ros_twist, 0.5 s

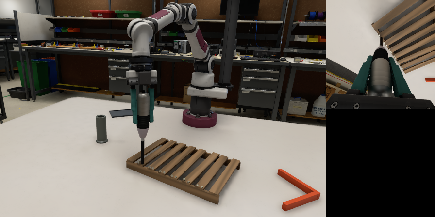R 523 -98 186, 16 11 -98, -58 82 0, 36. Camera 1126 136 428, -91 -27 -31, -29 96 3

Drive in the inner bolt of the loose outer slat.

twist: {linear: {x: -0.003, y: -0.002, z: -0.013}, angular: {x: 0.00, y: 0.00, z: 0.00}}
gripper: {position: 0.026}
